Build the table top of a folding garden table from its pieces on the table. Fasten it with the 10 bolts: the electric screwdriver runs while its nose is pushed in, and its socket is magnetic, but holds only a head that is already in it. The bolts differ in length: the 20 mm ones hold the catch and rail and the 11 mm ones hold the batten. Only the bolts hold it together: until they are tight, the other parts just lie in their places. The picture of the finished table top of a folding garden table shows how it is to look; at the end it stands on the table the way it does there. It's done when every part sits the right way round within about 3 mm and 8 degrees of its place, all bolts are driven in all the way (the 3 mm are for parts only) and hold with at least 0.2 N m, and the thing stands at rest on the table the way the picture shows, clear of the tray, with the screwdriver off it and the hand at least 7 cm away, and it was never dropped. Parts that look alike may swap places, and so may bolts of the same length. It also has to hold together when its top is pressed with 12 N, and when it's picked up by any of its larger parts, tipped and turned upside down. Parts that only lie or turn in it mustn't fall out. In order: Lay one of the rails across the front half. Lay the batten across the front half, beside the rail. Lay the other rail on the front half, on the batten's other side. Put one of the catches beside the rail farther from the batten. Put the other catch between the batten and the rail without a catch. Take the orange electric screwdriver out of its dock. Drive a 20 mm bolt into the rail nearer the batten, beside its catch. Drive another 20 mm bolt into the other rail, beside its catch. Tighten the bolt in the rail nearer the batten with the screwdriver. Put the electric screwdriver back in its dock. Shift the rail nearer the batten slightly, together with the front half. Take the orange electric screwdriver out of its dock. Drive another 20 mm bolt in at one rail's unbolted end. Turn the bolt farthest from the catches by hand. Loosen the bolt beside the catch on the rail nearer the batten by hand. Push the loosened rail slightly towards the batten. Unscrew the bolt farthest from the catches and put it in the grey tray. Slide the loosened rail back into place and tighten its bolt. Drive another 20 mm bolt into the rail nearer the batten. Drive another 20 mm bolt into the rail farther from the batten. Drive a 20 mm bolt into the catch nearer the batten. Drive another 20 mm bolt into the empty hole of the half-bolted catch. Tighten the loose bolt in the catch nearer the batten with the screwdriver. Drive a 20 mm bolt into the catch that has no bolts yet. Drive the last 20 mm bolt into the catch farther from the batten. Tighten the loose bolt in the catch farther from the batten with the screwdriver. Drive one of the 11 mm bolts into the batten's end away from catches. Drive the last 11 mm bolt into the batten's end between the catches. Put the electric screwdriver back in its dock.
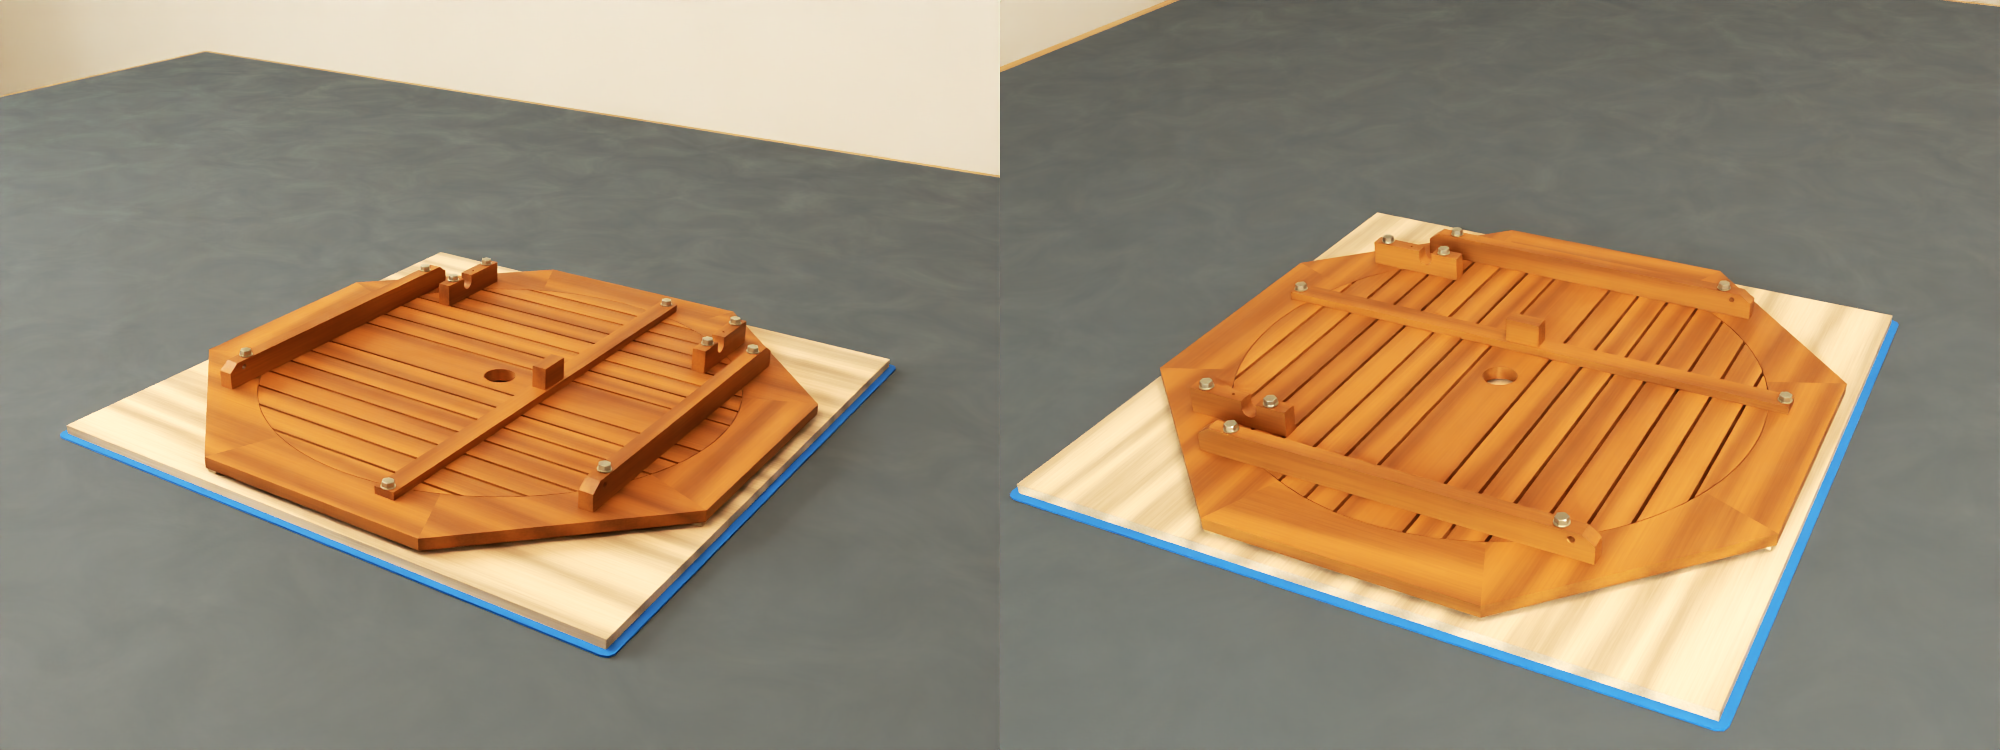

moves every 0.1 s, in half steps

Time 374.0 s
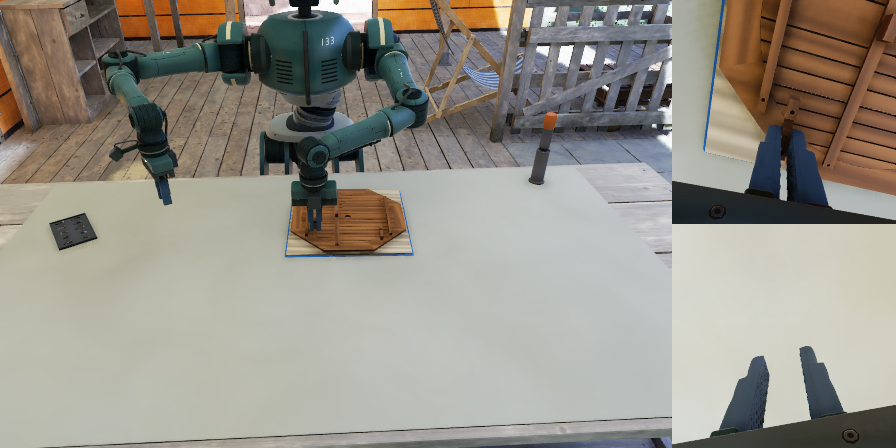C535 R391670526500600499446500584028e356607591 L484692525500600500600500503007e547626565

L500526500498506498500
L500518500500502500500
hold
L500502500
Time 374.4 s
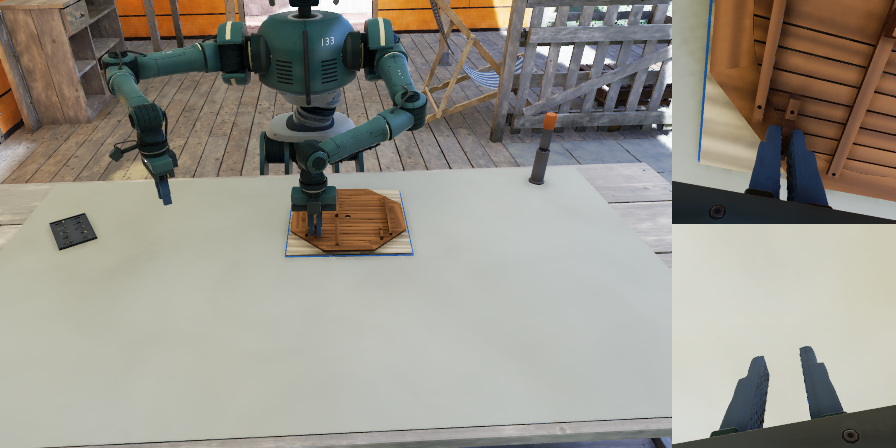C535 R391670526500600499446500584028e356607591 L484695525500600499600500501007e546628565

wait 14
L500502500
L500506498
L502510498
L502510500
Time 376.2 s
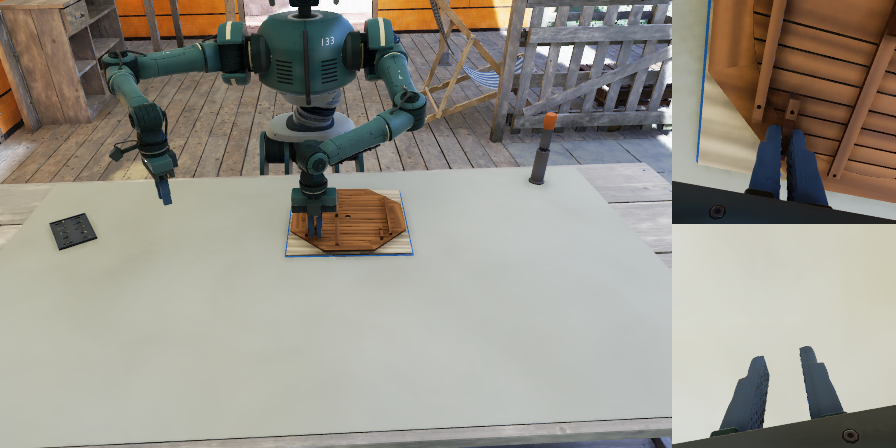C535 R391670526500600499446500584028e356607591 L484696525500600499600500501007e546629565

L500508500
L500508500
L500508500
L500500500
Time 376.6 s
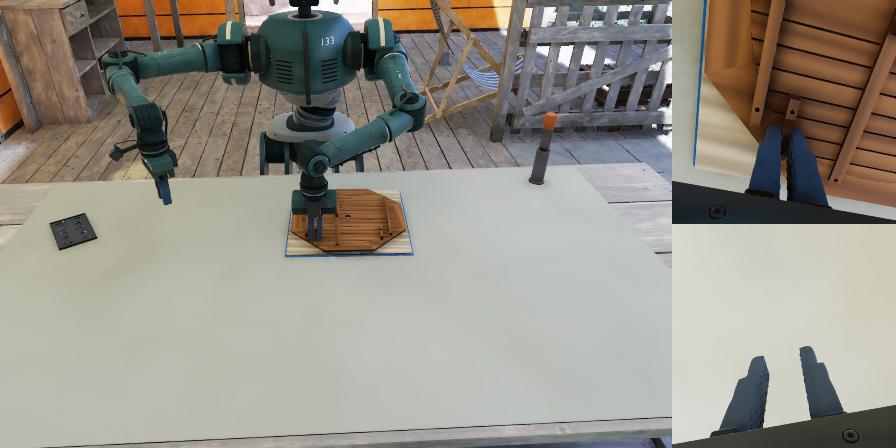C535 R391670526500600499446500584028e356607591 L484697525500600499600500501007e546629566

hold
hold
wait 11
L500500500500500500515
L500500500500500500508
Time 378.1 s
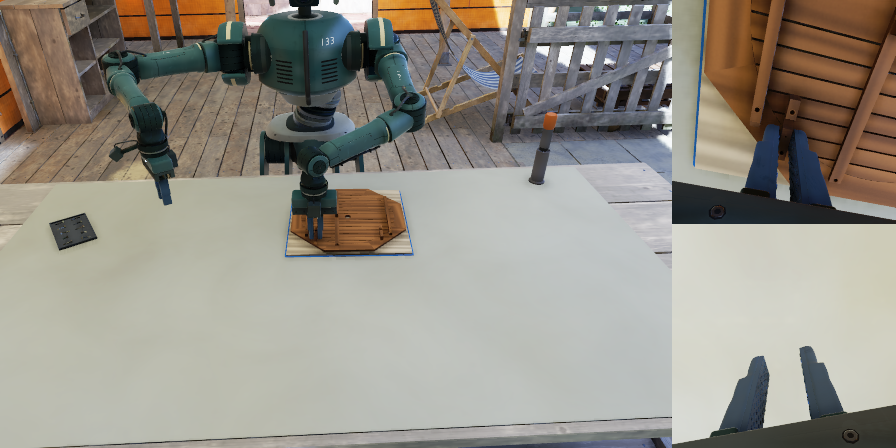C535 R391670526500600499446500584028e356607591 L484697525500600499600500501014e546629566

hold
hold
L500498500
L500494500
L500488500
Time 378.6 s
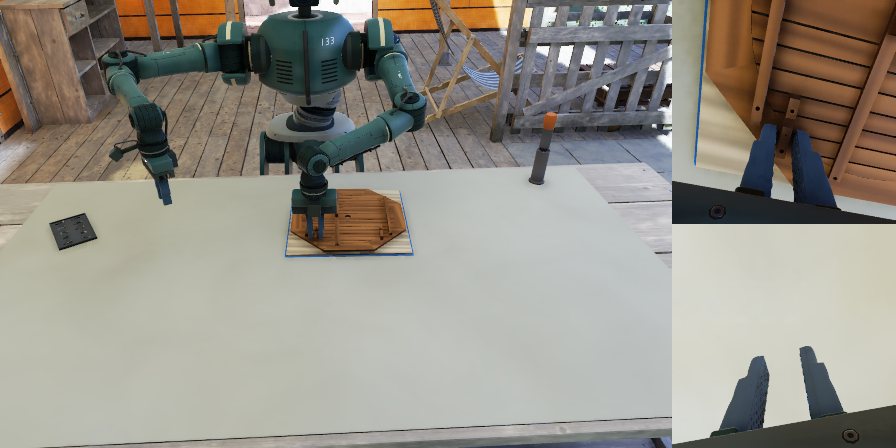C535 R391670526500600499446500584028e356607591 L484696525500600499600500501015e546629565

L500478502
L500468502
L500460502
L498454504500500500527
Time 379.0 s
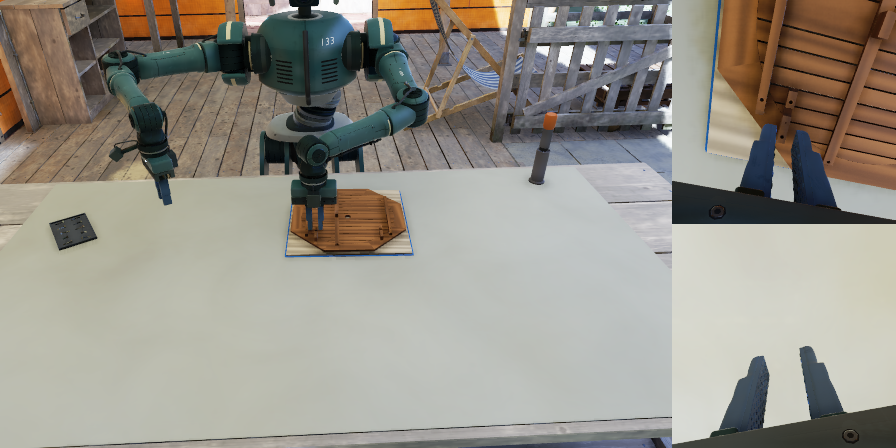C535 R391670526500600499446500584028e356607591 L484689526500600499600500501015e547626565

L500452506
L500456504
L500468502
L500478502
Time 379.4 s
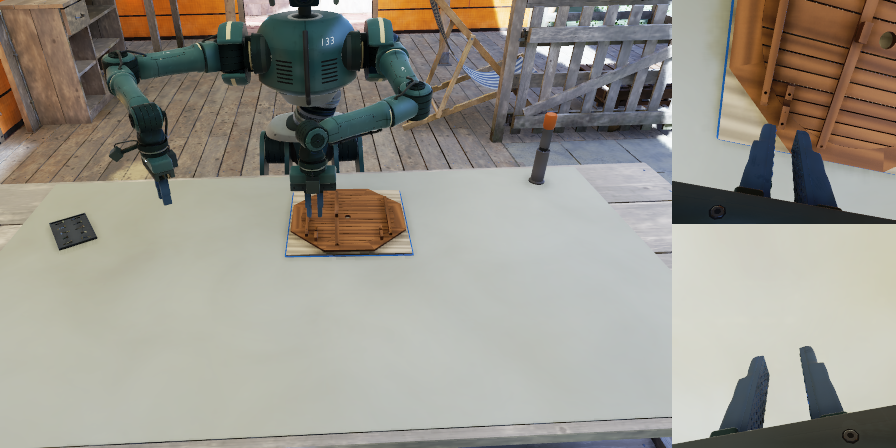C535 R391670526500600499446500584028e356607591 L484681526500600499600500501020e549621564

hold
hold
hold
hold
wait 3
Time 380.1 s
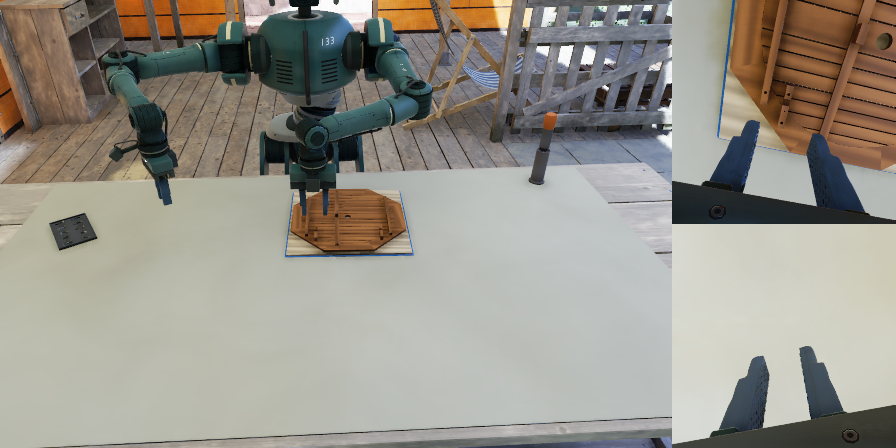C535 R391670526500600499446500584028e356607591 L484680527500600499600500501042e549621564

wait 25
L500502500500500500473
L500508498
L500520498
L502536496
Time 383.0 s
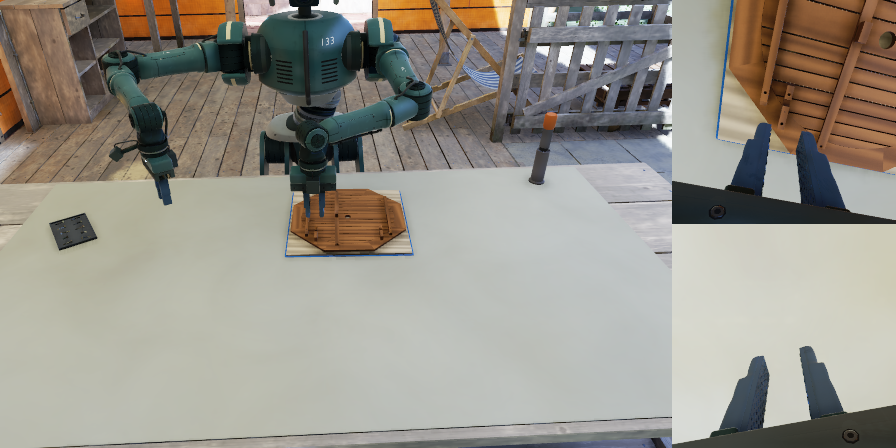C535 R391670526500600499446500584028e356607591 L484682526500600499600500501019e549622564

L502548494
L500550494500498500500
L500548498
L500540498
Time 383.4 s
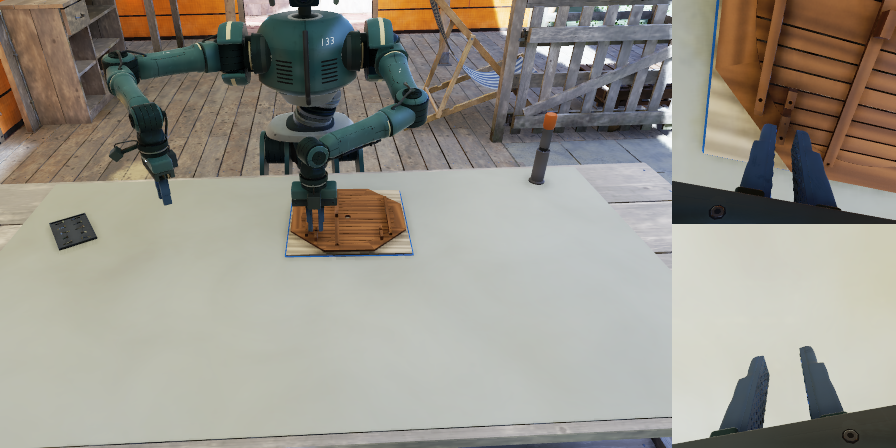C535 R391670526500600499446500584028e356607591 L484693525501600499600499502015e547627565

L500530500
L500518500
L500510500
hold
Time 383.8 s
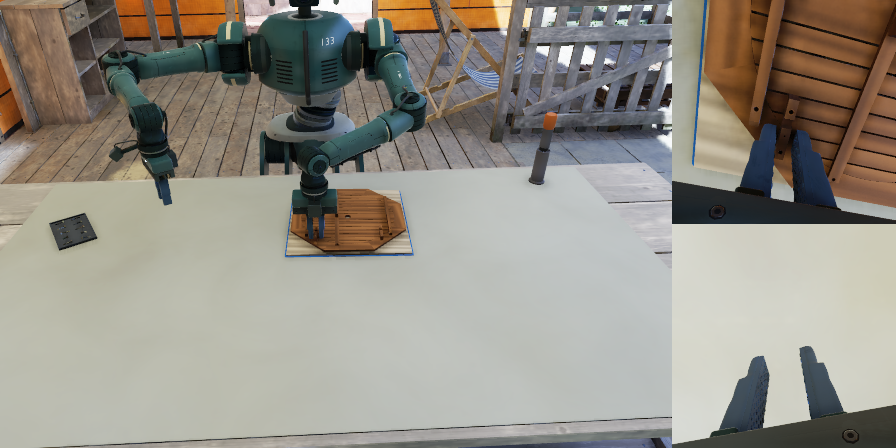C535 R391670526500600499446500584028e356607591 L484697525501600499600499502015e546629565

hold
L500500500500500500485
hold
hold
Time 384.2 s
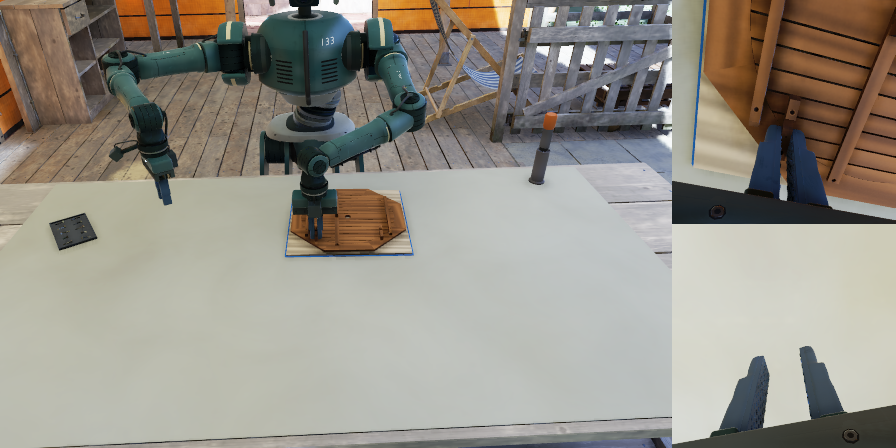C535 R391670526500600499446500584028e356607591 L484697525501600499600499502007e546629565

hold
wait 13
L500496500
L500494500
L500492500
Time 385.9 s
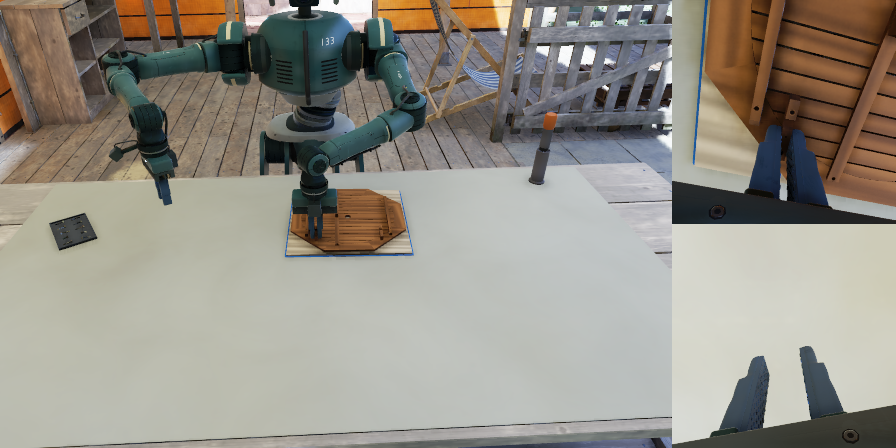C535 R391670526500600499446500584028e356607591 L484697525501600499600499502007e546629565

L500494500
L500494500
hold
hold
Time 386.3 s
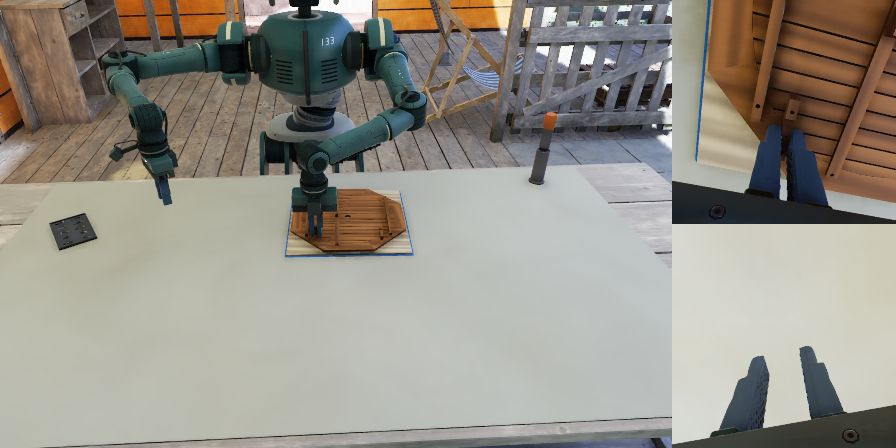C535 R391670526500600499446500584028e356607591 L484696525501600499600499502007e546628565

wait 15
L500504500
L498506500500502500500
L498508500
L500508500
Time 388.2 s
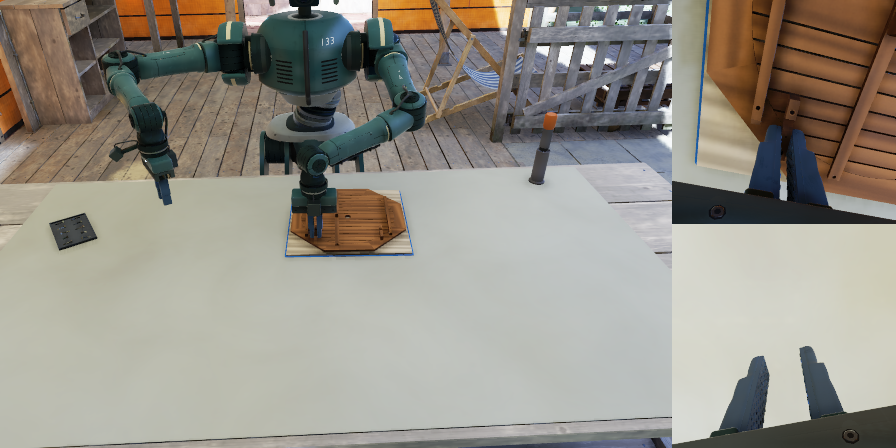C535 R391670526500600499446500584028e356607591 L484697525501600499600499501007e546629565

L500506500
L500506500
L500506500
L500500500
hold
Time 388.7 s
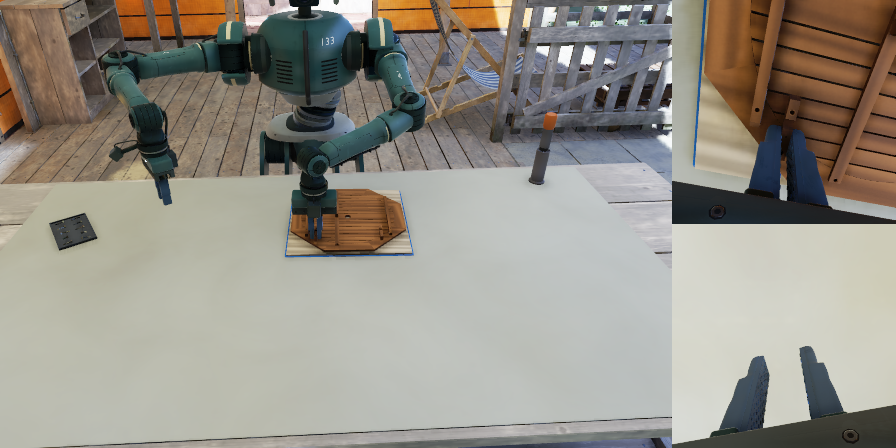C535 R391670526500600499446500584028e356607591 L484697525501600499600499501007e546629565

hold
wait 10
L500500500500500500515
L500500500500500500508
hold
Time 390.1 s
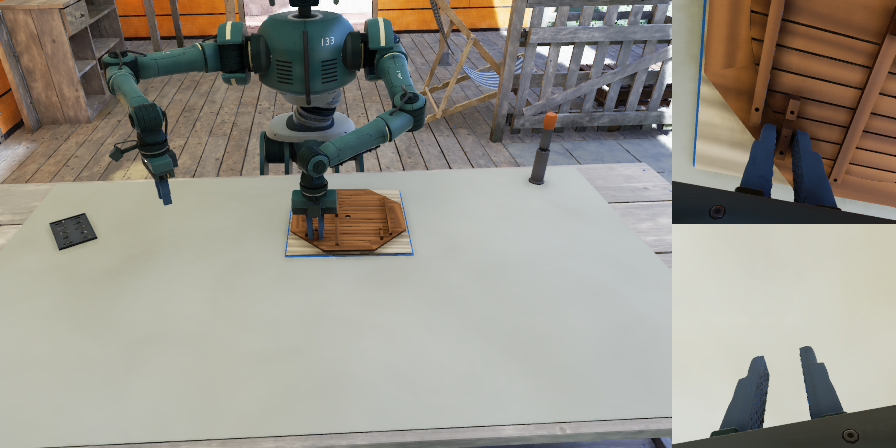C535 R391670526500600499446500584028e356607591 L484697525501600499600499501015e546629565

hold
L500498500
L500494500
L500486500
L500478500
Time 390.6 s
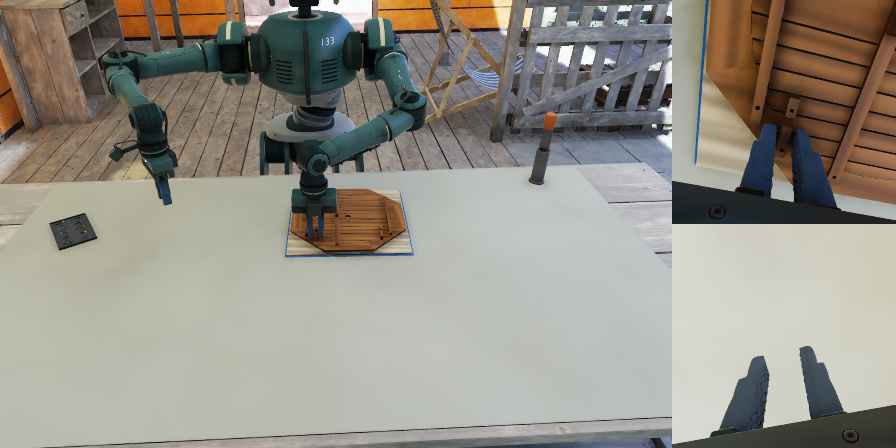C535 R391670526500600499446500584028e356607591 L484696525501600499600499501015e546628565

L500468502
L498456502
L498452502500500500527
L500452504
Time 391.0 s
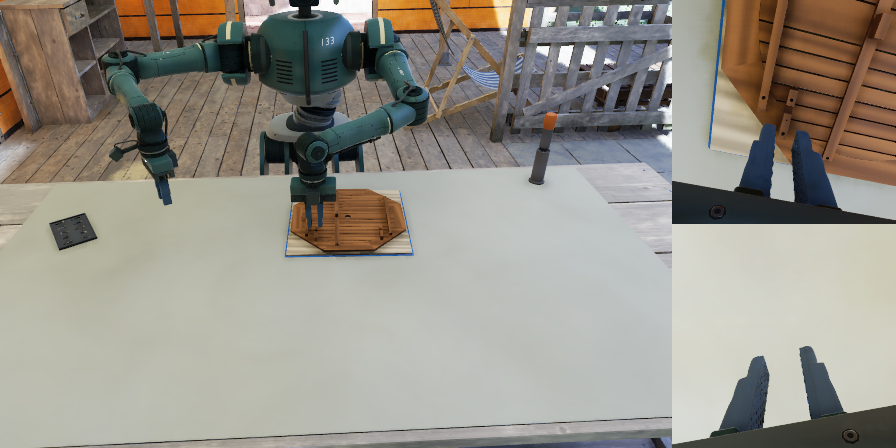C535 R391670526500600499446500584028e356607591 L484687526501600499600499501020e548624565

L500458504
L500470504
L500482502
L500492500
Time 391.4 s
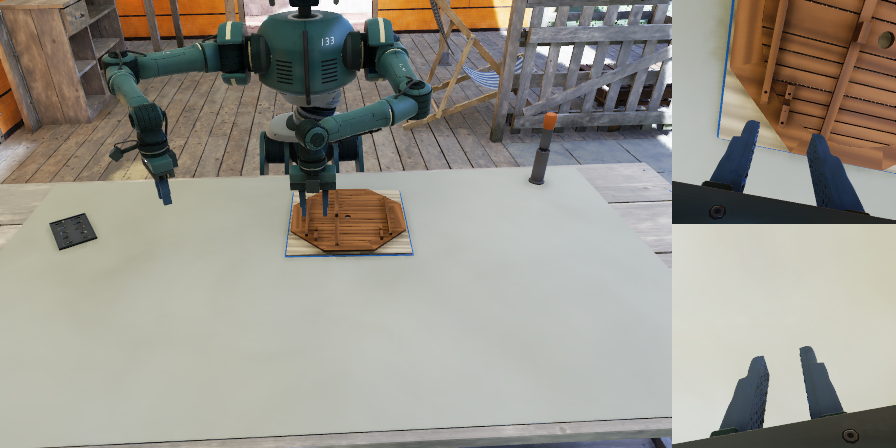C535 R391670526500600499446500584028e356607591 L484680526501600499600499501042e549620564

hold
hold
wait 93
L500498500
R500498500
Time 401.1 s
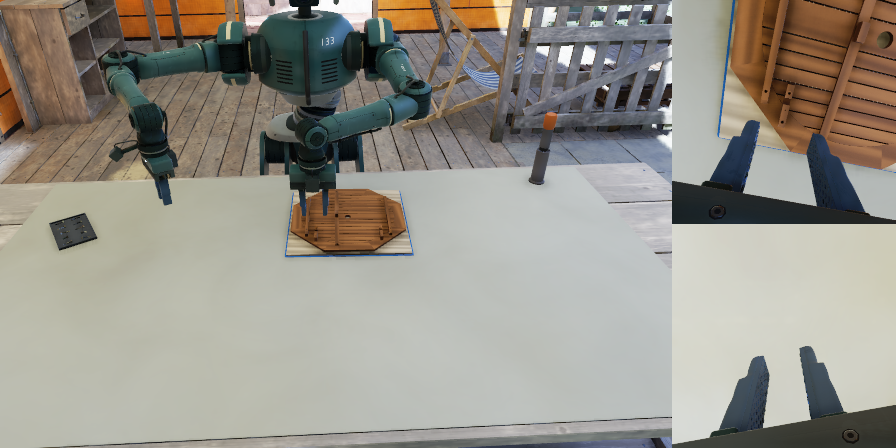C535 R391670526500600499446500584028e356607591 L484680526501600499600499501042e549620564

Re500510502 Le502508500
Re500520502
Re500524502
Re500524500
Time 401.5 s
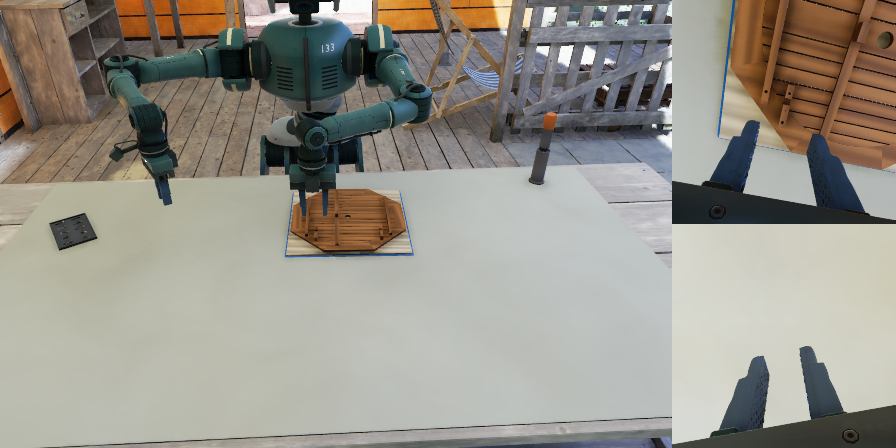C535 R391670526500600499446500584028e356611592 L484680526501600499600499501042e549623564

L500498500
R500502500e500518500 Le500512498
R500504500 L500504500
hold
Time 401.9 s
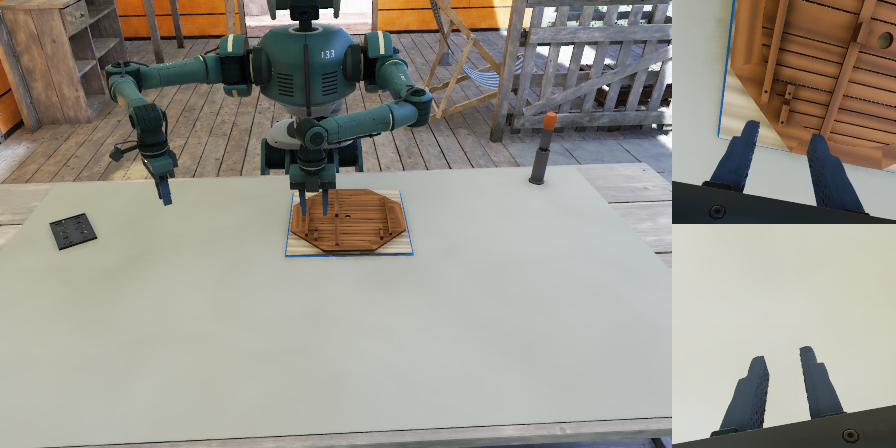C535 R391670526500600499446500584028e356615592 L484680526501600499600499501042e549626564

L500498500
R500500500
hold
hold
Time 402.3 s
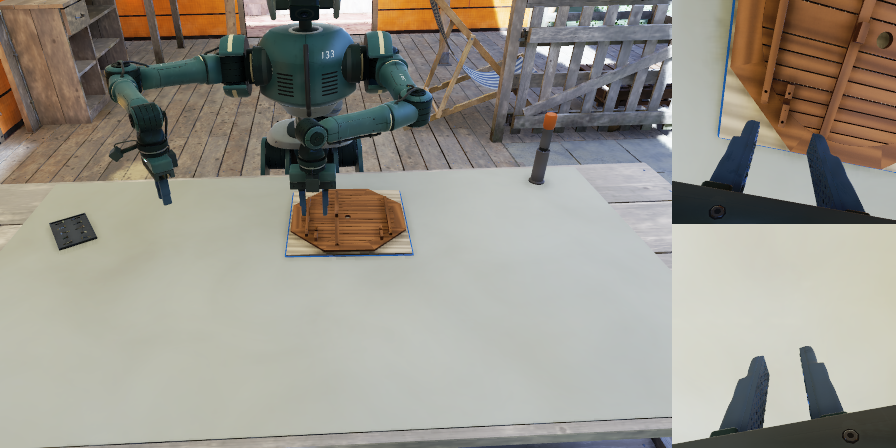C535 R391670526500600499446500584028e356614592 L484680526501600499600499501042e549625564

hold
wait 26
R500500500500500500540
R498502502500504498540
R494506506502512498540
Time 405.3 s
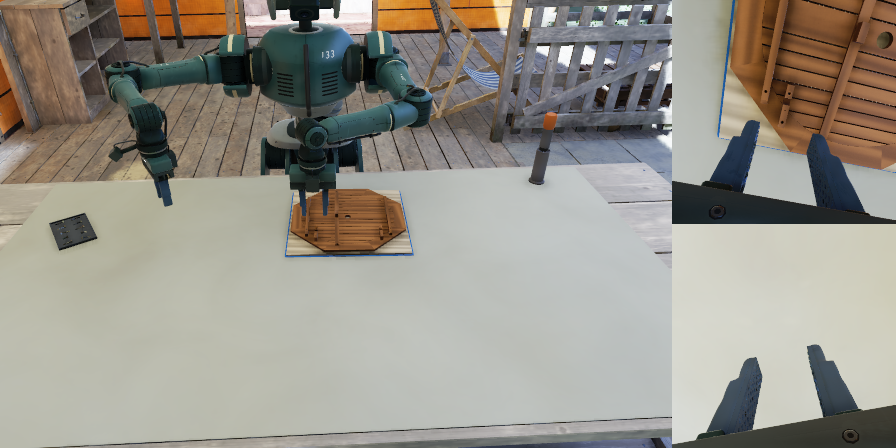C535 R390670526500600500448501586045e355614592 L484680526501600499600499501042e549626564

R490512510502524496540
R483518515502536492540
R479520519503544488540
R477522521505550488540
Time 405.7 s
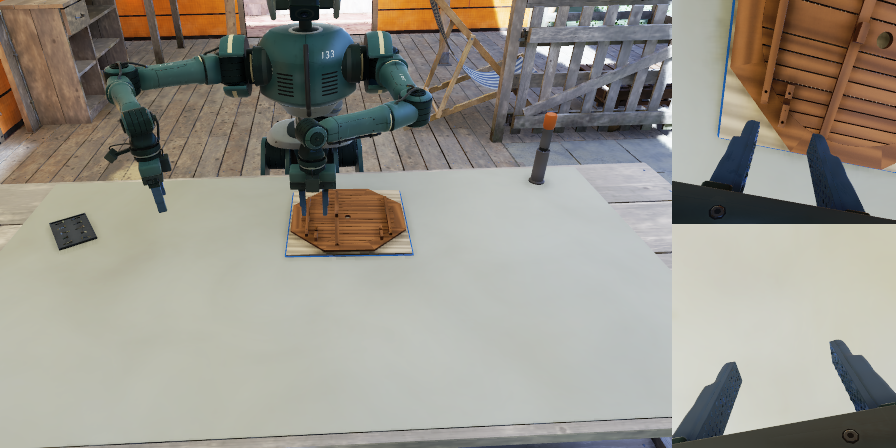C535 R387674530507600501475501597081e353616596 L484680526501600499600499501042e549626564

R477524521503554488532
R477524519501554488500
R475524519501552488500
R473524519499552486500
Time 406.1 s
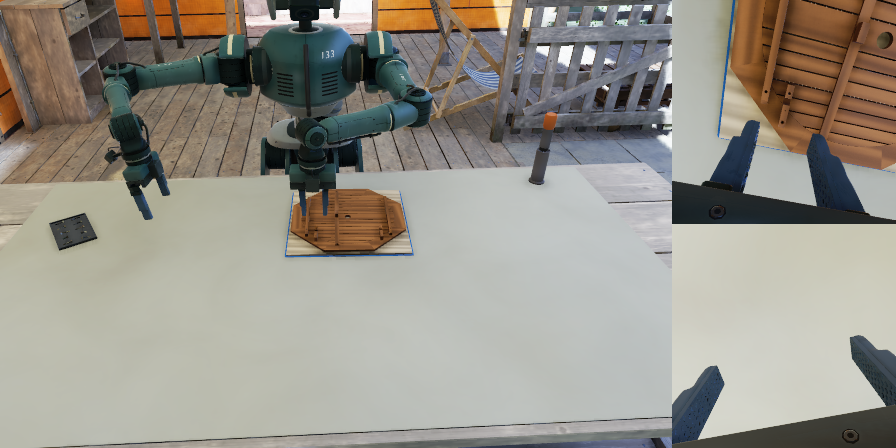C535 R382680534516599497515500599108e349619604 L484680526501600499600499501042e549626564

R473524519497552486500
R473522519497552488500
R473522517496552490500
R473524515494554490500
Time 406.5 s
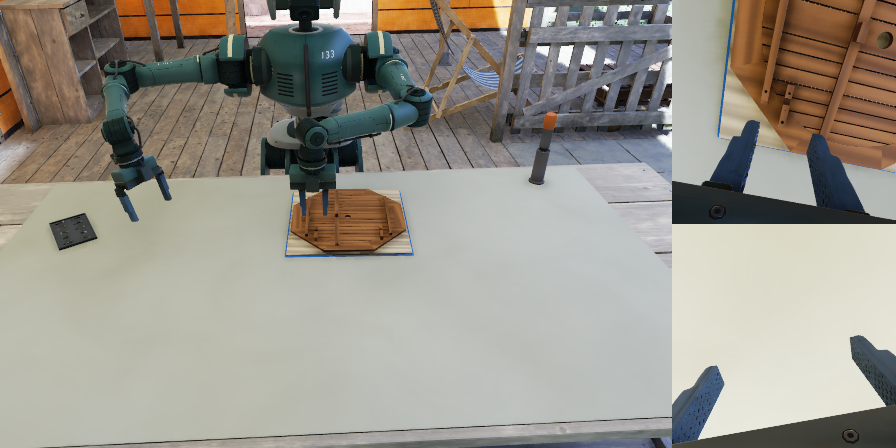C535 R376685538521597486553500585108e345620615 L484680526501600499600499501042e549626564

R473522515492550490500
R475520515492546492500
R481514511494536494500
R488510507496522496500
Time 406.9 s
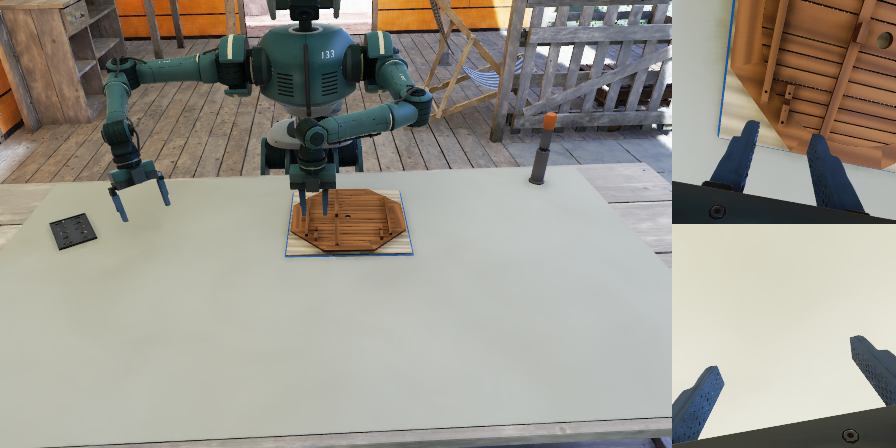C535 R372688541521595475576500565108e343620625 L484680526501600499600499501042e549626564

R494504504498512498500
R498502502
hold
hold
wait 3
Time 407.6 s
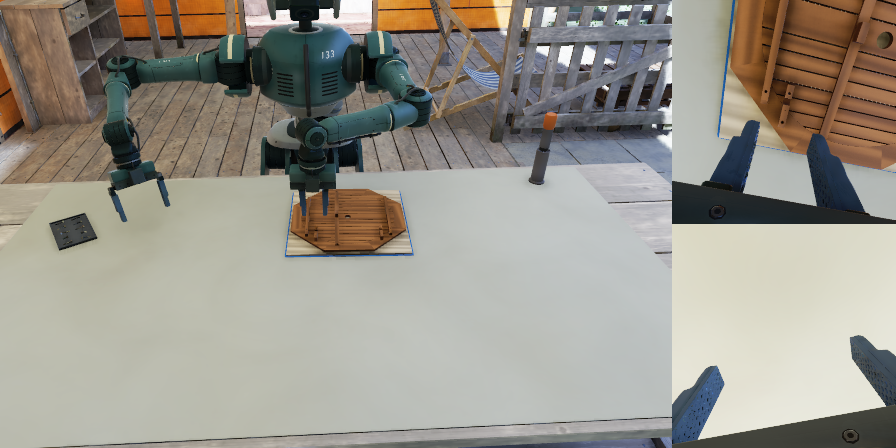C535 R371689541521594474578500562108e343620626 L484680526501600499600499501042e549626564

B500498500
B500494500
B500488500
B500483500
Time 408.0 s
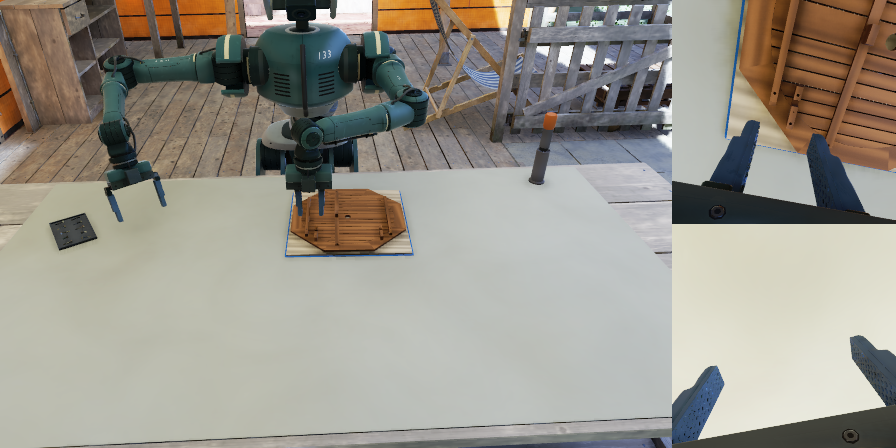C535 R368689541521594474578500562108e340620626 L480680526501600499600499501042e546626564

B500478500
B500474500
B500470500
B500467500
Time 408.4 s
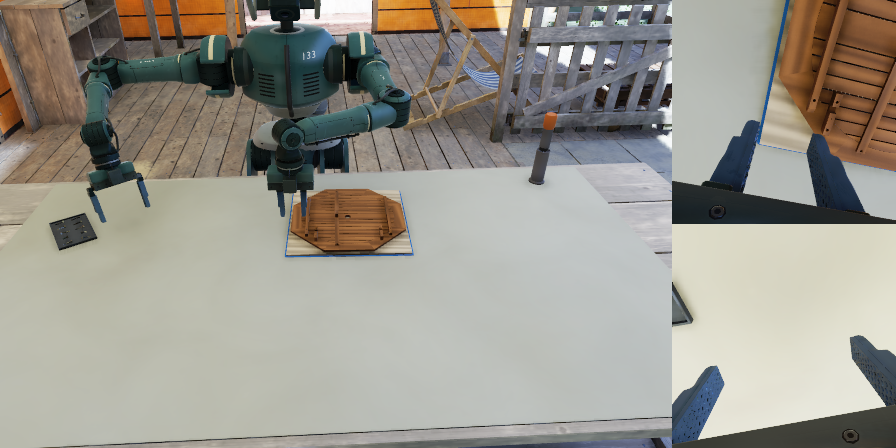C535 R356689540521594474578500562108e329620626 L468680526501600499600499501042e535626563

B500465500
B500464500
B500464500
B500465500
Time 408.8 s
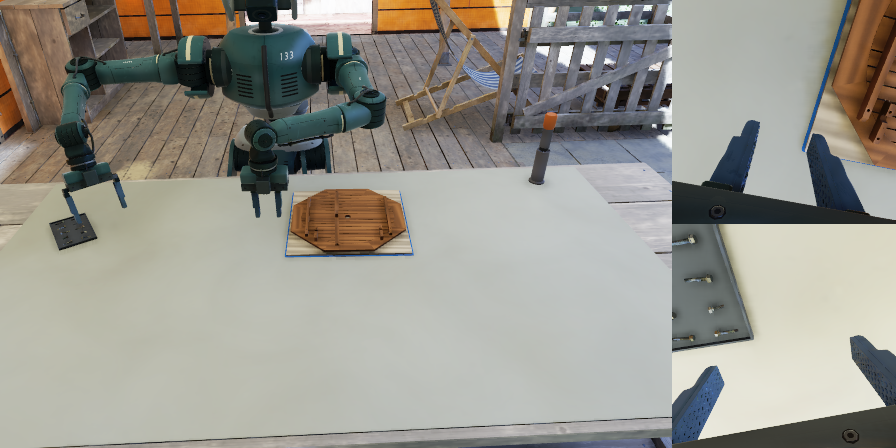C535 R340689540521594474578500562108e314620625 L453680525501600499600499501042e520626562

B500467501
B500469501
B500471500
B500475500
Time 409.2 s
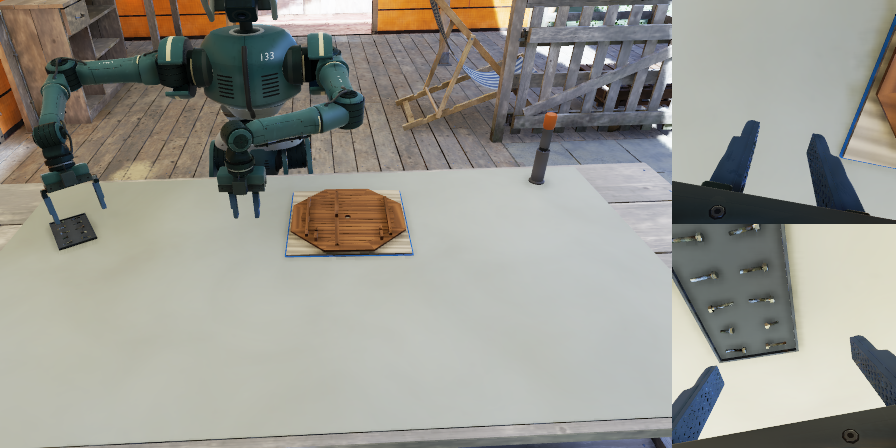C535 R327689539521594474578500562108e300620624 L439680524501600499600499501042e506626562

B500480500
B500485500
B500490500
hold
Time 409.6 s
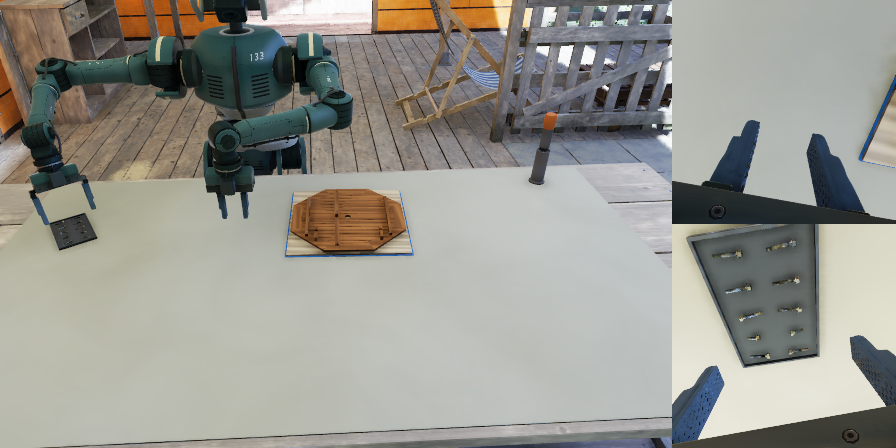C535 R321689539521594474578500562108e293620624 L433680524501600499600499501042e499626562

hold
hold
hold
hold
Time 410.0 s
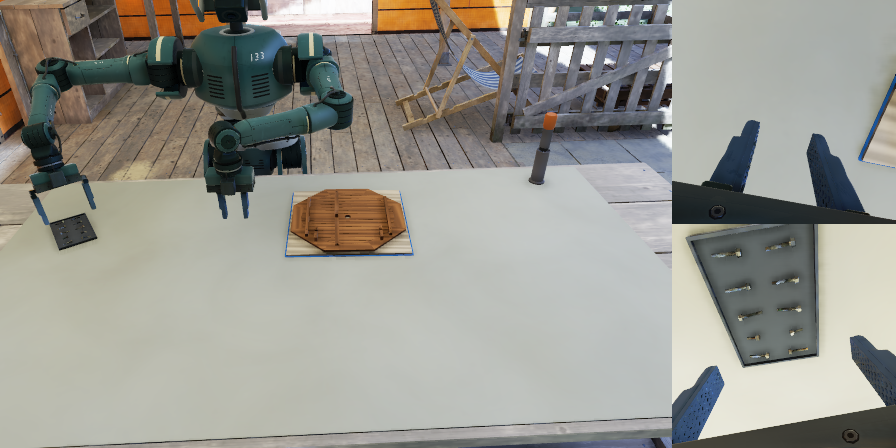C535 R321689539521594474578500562108e293620624 L434680524501600499600499501042e499626562

hold
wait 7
L500500500500500500533
L508500506504496502500
L519498515510492504500
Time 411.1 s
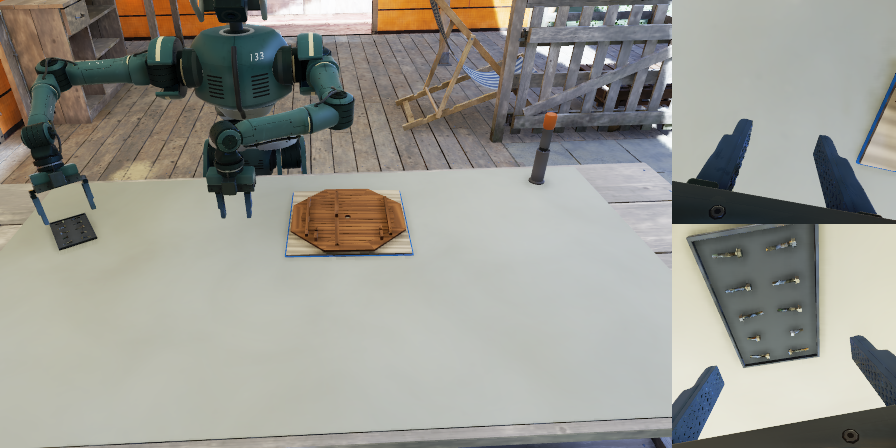C535 R321689539521594474578500562108e293620624 L435680525500600501600500503058e500626562

L539496528520486509500
L558494541527478513500
L574492550535472516500
L579488554539468518500
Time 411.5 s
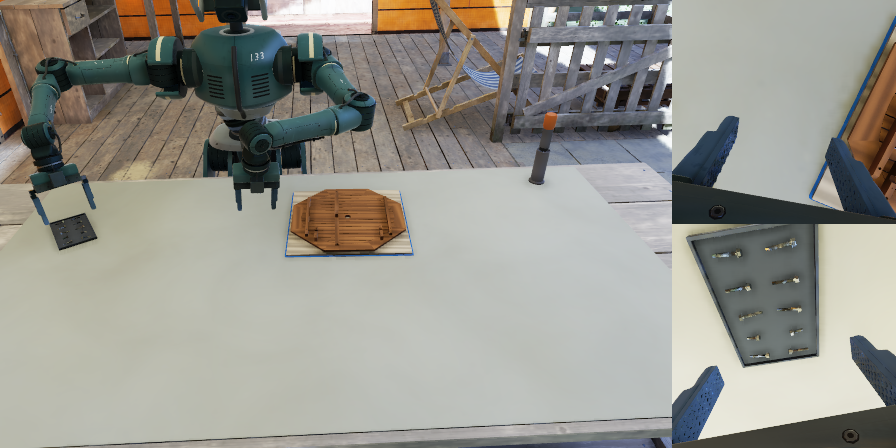C535 R321689539521594474578500562108e293620624 L448678534487597522597508521075e513629566

L579486558539466520500
L579486560537464520500
L579484560537462518500
L579482558535462518500
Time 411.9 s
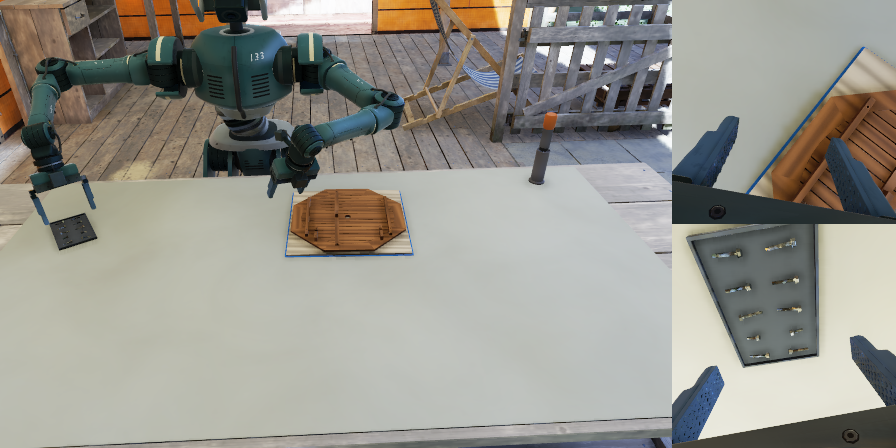C535 R321689539521594474578500562108e293620624 L465674546465585540586512550075e533633578

L579480554535462518500
L580480550533460518500
L582480550531458516500
L584482550531456516500
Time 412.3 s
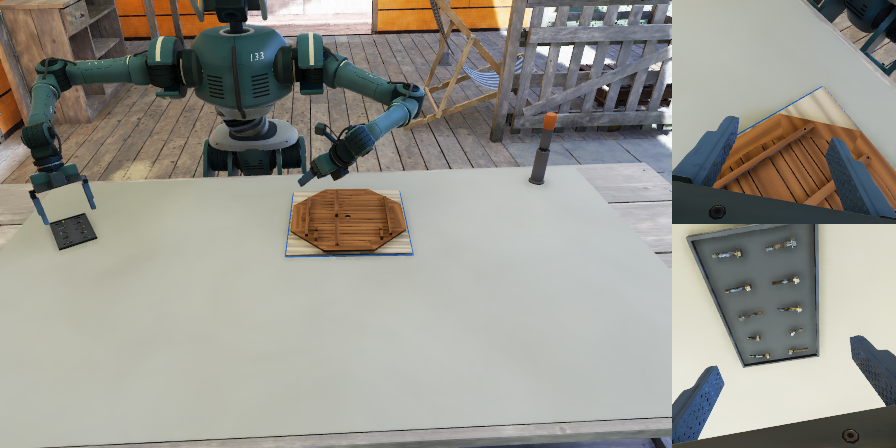C535 R321689539521594474578500562108e293620624 L483670557442568544564506576075e549634597

L584484550529456513500
L582484546529456513500
L580486544527454511500
L578488542525454511500
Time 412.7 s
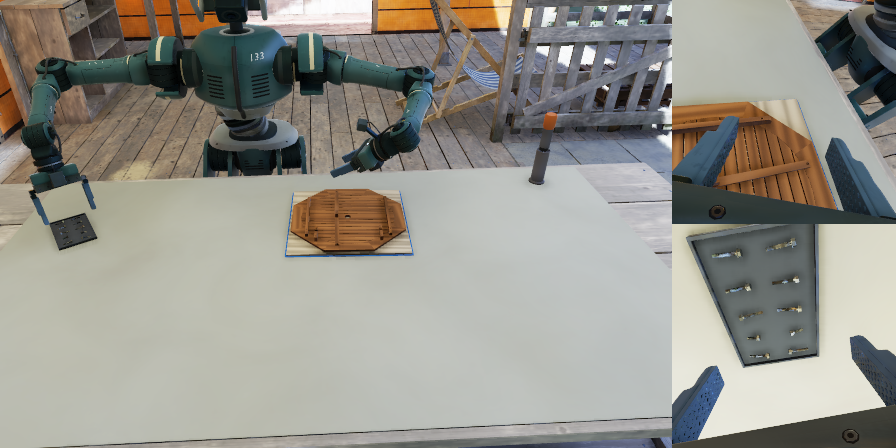C535 R321689539521594474578500562108e293620624 L502667566422554532534493594075e559629620

L578488544524454509500
L580490544524452507500
L584490544524452505500
L588488544522450505500
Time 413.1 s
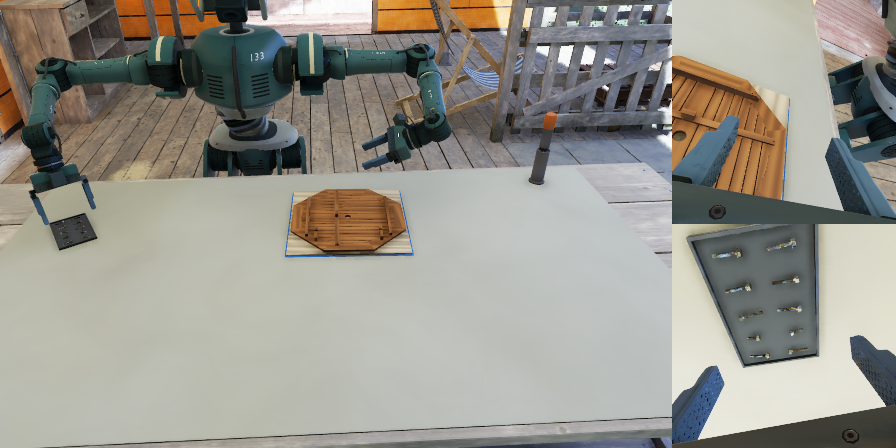C535 R321689539521594474578500562108e293620624 L520664575411545510499477597075e562618640

L588488544520450503500e490450582
L586488544518450503500
L588490544518450501500
L590492544518450499500
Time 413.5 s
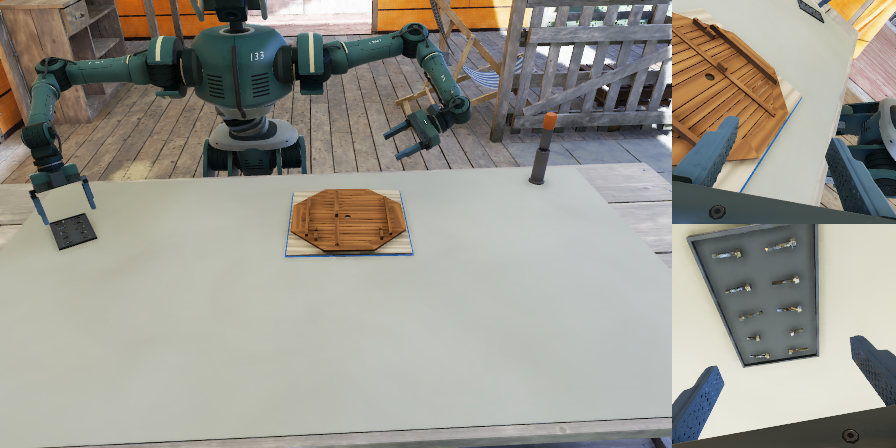C535 R321689539521594474578500562108e293620624 L540662585412545481463464586075e559607656

L592492541514450497500
L594494539514450495500
L594494541514450495500
L592494541512450493500
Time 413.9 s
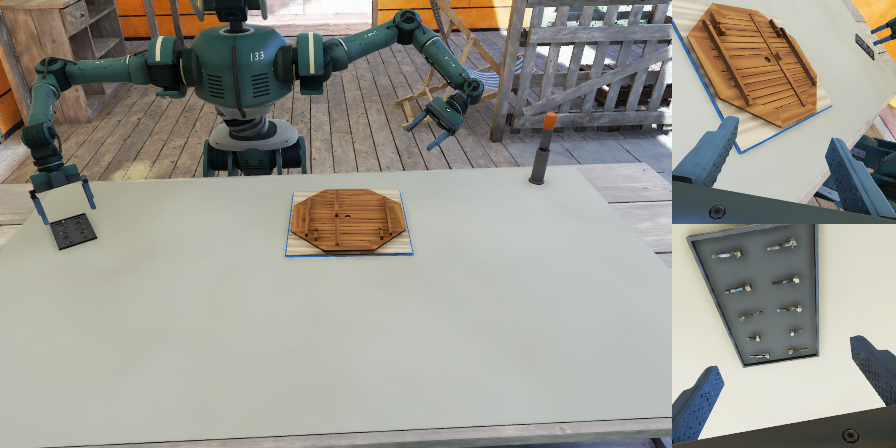C535 R321689539521594474578500562108e293620624 L561661594427551455433458561075e554599667

L590494540510450491500
L592496543511450489500
L596496543509450486500
L600496541509450486500
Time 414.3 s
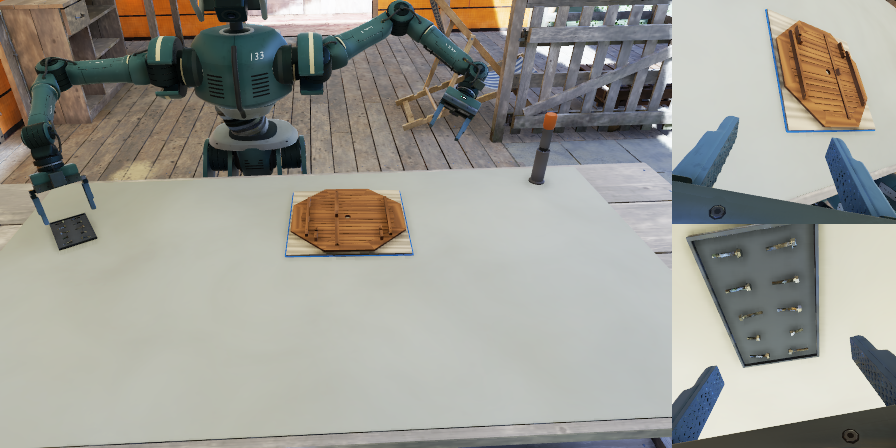C535 R321689539521594474578500562108e293620624 L582659604453560436412461528075e549594674

L604494541507452484500
L604494543505452482500
L604494543503452480500
L604494543503454480500
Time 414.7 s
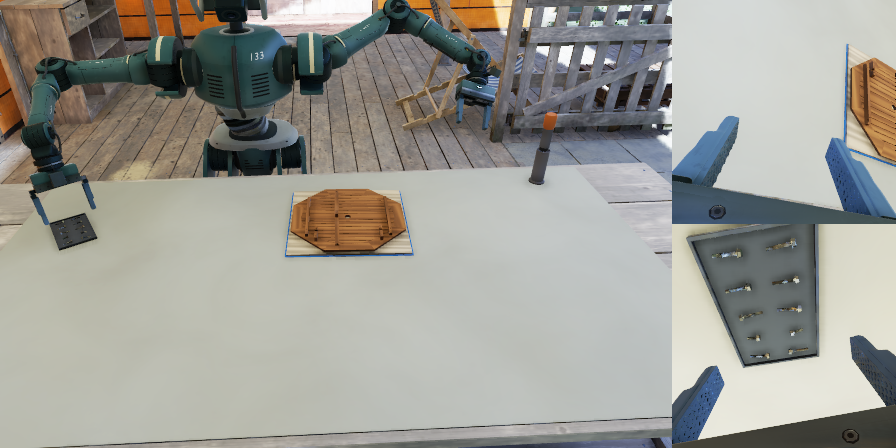C535 R321689539521594474578500562108e293620624 L605658614486567427404473493075e546593677

L604494543503454478500
L600494545501456478500
L598494541499458476500
L601496533497460474500
